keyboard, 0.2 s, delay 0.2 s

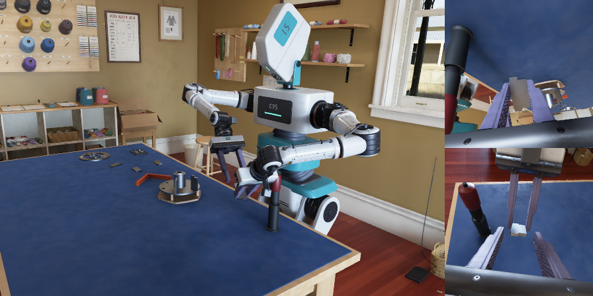R 63 436 1224, 26 70 -66, -93 0 -36, 58. L 82 478 1176, -25 71 66, -93 0 -36, 32. Base. Camera 622, 1 26 97, 100 -3 0

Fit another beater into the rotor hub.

R> d3 f8 s7 L> x10
